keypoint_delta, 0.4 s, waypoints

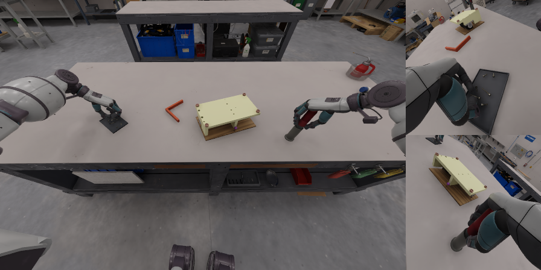R 468 479 417, -5 100 4, -70 -6 71, 24, tips 21 35 153, 34 79 155, 9 79 154. L -527 586 555, 3 99 -10, -99 1 -16, 5, tips 24 -40 133, 27 -76 135, 9 -54 93. Base. Head 8 54. Camera 600, 0 81 59, 100 0 0

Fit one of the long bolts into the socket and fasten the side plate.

R501502500490499511511501489t504526492i498484495m499489495 L502514499505500500496500499t500500500i500500500m500500500 B500500500 E499500
